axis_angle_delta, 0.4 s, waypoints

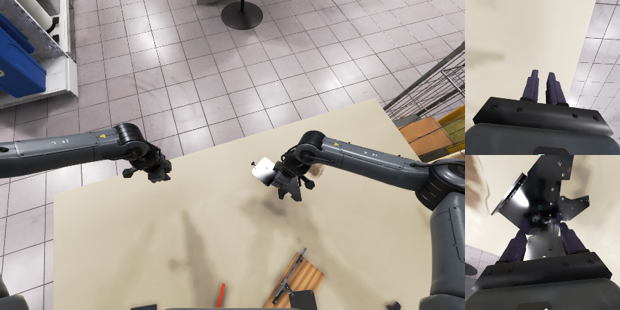R 420 -194 115, 4 4 -100, -87 49 -2, 66. L 418 266 149, -1 0 -100, 98 19 -1, 19. Base. Head 0 69. Camera 216 0 893, 36 0 -93, 0 -100 0

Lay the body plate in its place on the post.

right position: 0.0 -0.8 0.2; rotation: -0.63 0.78 0.00 3.2; gripper: 5.7
left position: 0.0 0.5 -0.3; rotation: -0.08 -0.25 -0.97 0.8
base: 0.0 0.0 0.0
head: 0.1 0.0
